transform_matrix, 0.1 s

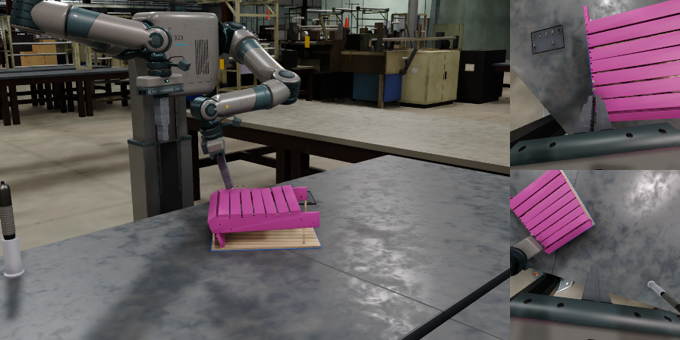R 508 -381 312, 0 0 -100, 18 -98 0, 0. L 470 -121 117, 6 29 -96, 78 -61 -14, 6. Base. Camera 1766 -1172 582, -72 65 -24, 67 74 -1
right matrix: 0.984 0.181 0.001 0.508 0.181 -0.984 0.005 -0.381 0.002 -0.005 -1.000 0.312; gripper: 0.000
left matrix: 0.620 0.782 0.060 0.470 0.739 -0.608 0.290 -0.121 0.264 -0.135 -0.955 0.117; gripper: 0.006
base: 0.000 0.000 0.000

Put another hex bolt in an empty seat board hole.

right matrix: 0.984 0.181 0.001 0.508 0.181 -0.984 0.004 -0.381 0.001 -0.004 -1.000 0.312
left matrix: 0.620 0.782 0.060 0.469 0.739 -0.608 0.290 -0.120 0.263 -0.135 -0.955 0.117; gripper: 0.021
